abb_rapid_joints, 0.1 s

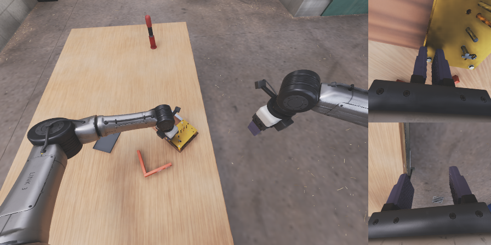R joints 103 55 -103 119 95 -84 -145, 452 -251 272, 0 0 -100, 46 -89 0, 60. L joints 70 27 -95 94 71 -77 -147, 499 88 54, 0 0 -100, -60 -80 0, 12. Torso joints 333. Base. Head 2 62. Camera 225 2 704, 47 2 -88, 3 -100 0
T_ROB_R: MoveAbsJ [102.6,55.2,-103.4,119.0,95.0,-84.0,-144.7], vmax, fine, tool0;
T_ROB_R: g_MoveTo 59.8;
T_ROB_L: MoveAbsJ [69.6,27.0,-95.2,94.4,70.6,-77.3,-146.6], vmax, fine, tool0;
T_ROB_L: g_MoveTo 12.2;
Set_torso [333.2];
Set_base [0.0,0.0,0.0];
Set_head [2.0,62.1];

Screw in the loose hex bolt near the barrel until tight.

T_ROB_R: MoveAbsJ [102.5,55.2,-103.4,118.9,94.9,-83.9,-144.7], vmax, fine, tool0;
T_ROB_L: MoveAbsJ [69.6,27.2,-95.2,94.7,70.5,-77.3,-146.5], vmax, fine, tool0;
T_ROB_L: g_MoveTo 21.2;
Set_base [-0.1,0.1,0.0];
Set_head [1.8,62.0];
